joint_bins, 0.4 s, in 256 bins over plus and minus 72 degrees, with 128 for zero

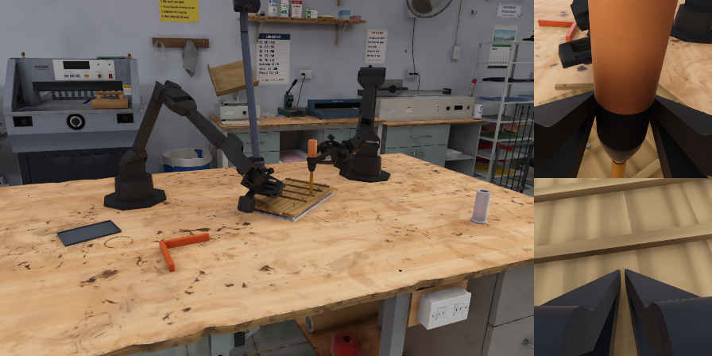R joints 46 30 98 60 57 -114, 281 -30 796, -41 62 -67, 84 55 0, 3. L joints 39 2 133 108 49 45, 286 100 909, 4 -95 -31, -100 -4 0, 30. Camera 1417 -471 1230, -90 33 -29, 34 94 1

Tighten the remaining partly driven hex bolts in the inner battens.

128 128 128 128 128 128 10 128 128 128 128 128 128 76
